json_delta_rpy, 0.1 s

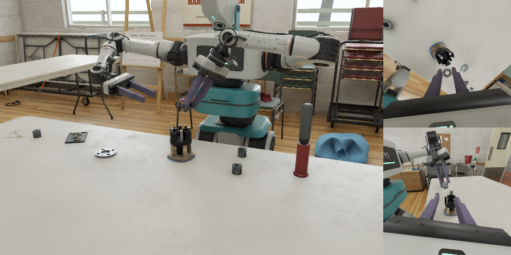R 399 -192 204, 11 97 -22, 98 -15 -15, 50. L 408 -5 198, 21 -47 -86, 86 -32 39, 31. Base. Camera 1467 507 515, -85 -41 -33, -43 90 -1

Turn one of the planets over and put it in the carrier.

{"right": {"position": {"x": 4.9, "y": -21.1, "z": -5.6}, "rotation": {"roll": -2.2, "pitch": 1.9, "yaw": -1.7}}, "left": {"position": {"x": 5.2, "y": 0.7, "z": -6.0}, "rotation": {"roll": 6.2, "pitch": -2.0, "yaw": -2.1}, "grip": 0.17}}
